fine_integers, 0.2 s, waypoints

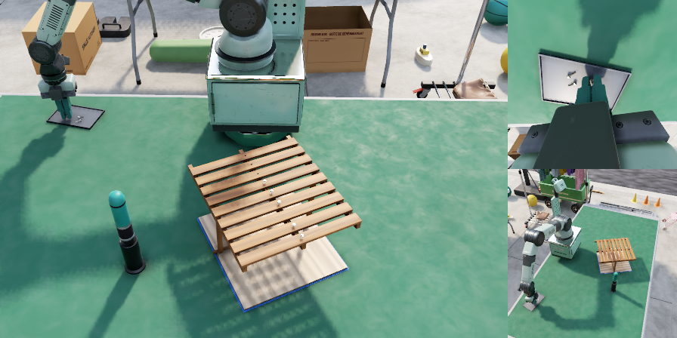R -18 -578 27, 0 -1 -100, 18 -98 1, 6. Camera 1165 22 910, -73 -2 -68, -2 100 0
-1835,-57818,2716,31238,2784,-4,607

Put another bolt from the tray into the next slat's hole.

-1898,-57828,2240,31285,2203,-8,400
